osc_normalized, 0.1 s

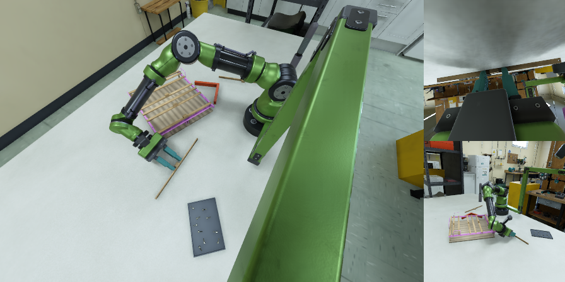R 222 355 20, -82 0 -57, 0 -100 0, 32. Camera 12 444 528, 23 -41 -88, -87 -49 0

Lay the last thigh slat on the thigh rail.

[-0.002, 0.001, -0.001, 0.000, 0.000, 0.000, 1.00]
